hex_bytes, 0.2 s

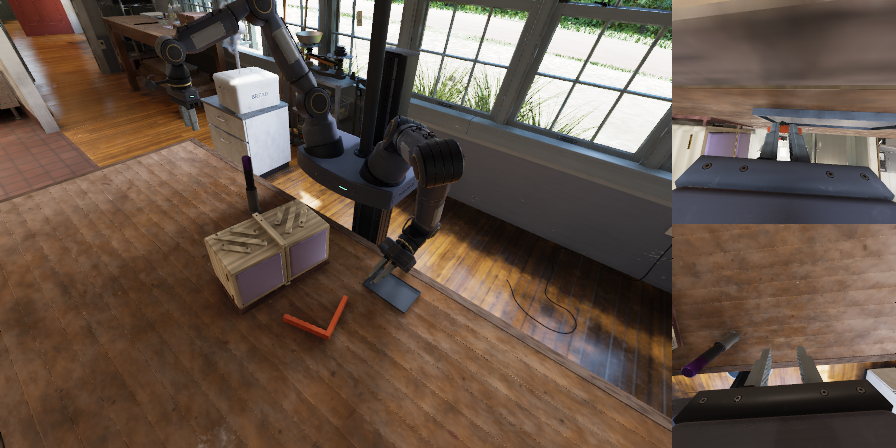R -472 434 993, 0 100 0, -76 0 65, 36. L 150 704 576, -68 50 -53, 61 0 -79, 13. Base. Camera 725, 3 65 76, 100 -5 0

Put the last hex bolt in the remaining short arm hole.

800800800800800800AC380B818804800800800E14800800800
